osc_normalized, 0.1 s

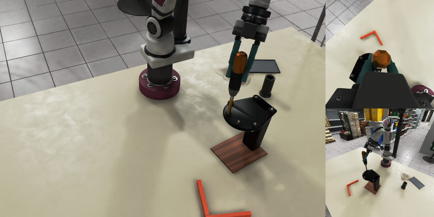R 413 29 347, 32 -39 -86, -78 -63 0, 30. Camera 937 -445 871, -65 32 -69, 42 91 2

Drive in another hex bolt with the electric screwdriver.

[-0.003, 0.001, -0.001, 0.000, 0.000, 0.000, 1.00]
